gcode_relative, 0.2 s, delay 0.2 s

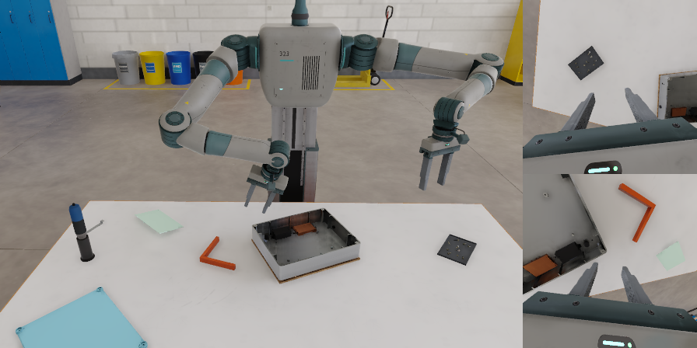R 406 -157 149, -28 -30 -91, -11 -94 34, 57. L 433 441 258, 0 0 -100, 44 -90 0, 72. Base. Camera 1604 -110 896, -89 -2 -46, -2 100 -1

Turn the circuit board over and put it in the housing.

T1 G91 G1 X6.3 Y-42.8 Z1.3 A-5.9 B0.3 C-5.4 S56.5
